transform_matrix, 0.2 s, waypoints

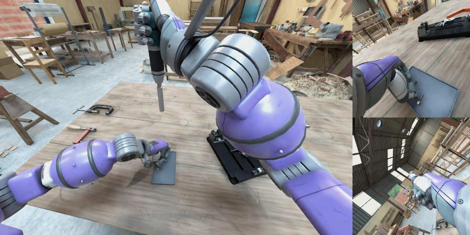R 439 167 510, 0 99 14, 99 -2 14, 0, tips 54 100 78, 22 35 61, 5 32 59, -11 29 55. L 438 115 13, -8 -19 -98, -93 38 0, 4, tips 17 -34 106, 18 -60 108, 6 -44 75, -10 -40 66. Base. Head 10 42. Camera 182 15 515, 73 13 -67, 18 -98 0
right matrix: -0.140 0.990 0.003 0.439 -0.140 -0.022 0.990 0.167 0.980 0.138 0.142 0.510; gripper: 0.000; thumb: 0.054 0.100 0.078; index: 0.022 0.035 0.061; middle: 0.005 0.032 0.059; ring: -0.011 0.029 0.055
left matrix: -0.370 -0.926 -0.075 0.438 -0.907 0.377 -0.188 0.115 0.202 -0.001 -0.979 0.013; gripper: 0.004; thumb: 0.017 -0.034 0.106; index: 0.018 -0.060 0.108; middle: 0.006 -0.044 0.075; ring: -0.010 -0.040 0.066
base: 0.000 0.000 0.000
head: 0.178 0.734

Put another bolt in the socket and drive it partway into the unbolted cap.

right matrix: -0.141 0.990 0.002 0.439 -0.135 -0.022 0.991 0.167 0.981 0.139 0.137 0.510; index: 0.022 0.038 0.060; middle: 0.005 0.036 0.056; ring: -0.011 0.032 0.051
left matrix: -0.379 -0.922 -0.077 0.437 -0.903 0.387 -0.188 0.115 0.204 -0.002 -0.979 0.006; thumb: 0.017 -0.033 0.106
